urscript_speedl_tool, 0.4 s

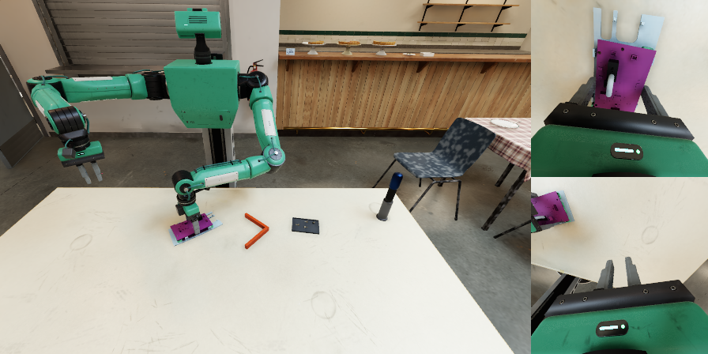R -582 477 680, 0 100 0, -84 0 -54, 22. L -290 721 710, 1 100 -1, 57 -1 -82, 85. Base. Camera 1510, 1 56 83, 100 -1 0

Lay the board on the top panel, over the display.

speedl(in_tool([0.000, 0.000, 0.000, 0.00, 0.00, 0.00]), a=5) # right
rq_move(204) # right
speedl(in_tool([0.002, -0.002, 0.014, 0.00, 0.00, 0.00]), a=5) # left
rq_move(82) # left
set_base([0.000, 0.000, 0.000])
